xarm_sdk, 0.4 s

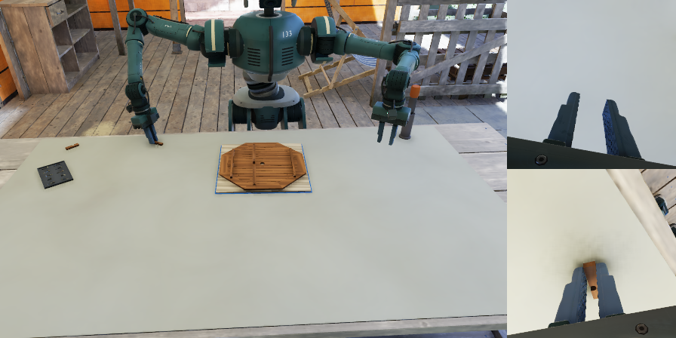R 197 -485 17, 9 19 -98, -89 45 0, 13. L 481 362 141, 0 0 -100, -56 -83 0, 28. Base. Camera 1610 -129 793, -83 3 -55, 5 100 -1
right.set_servo_cartesian([196.6, -485.2, 16.5, 179.9, 12.2, -116.9])
right.set_gripper_position(99)
left.set_servo_cartesian([480.7, 362.1, 141.4, 179.8, 0.0, -33.7])
left.set_gripper_position(215)
base.move(0.0, 0.0, 0.0)

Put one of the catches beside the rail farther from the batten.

right.set_servo_cartesian([198.9, -481.4, 33.3, 180.1, 12.8, -115.4])
right.set_gripper_position(2)
base.move(0.0, -0.1, 0.0)
